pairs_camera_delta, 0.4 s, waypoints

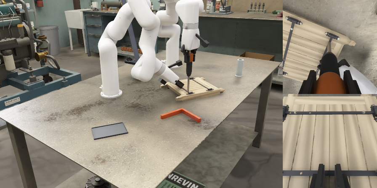R 214 -59 1485, 73 48 49, 35 36 -86, 14. L 253 -191 1361, 4 93 37, -74 27 -62, 37. Camera 596, -3 -92 -39

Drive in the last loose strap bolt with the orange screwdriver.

R: position x=-1 y=+4 z=+2 rotation rx=-0.2 ry=-0.3 rz=+0.6 grip=+1 | L: position x=+0 y=+6 z=+4 rotation rx=+0.0 ry=+0.3 rz=+0.0 grip=-37
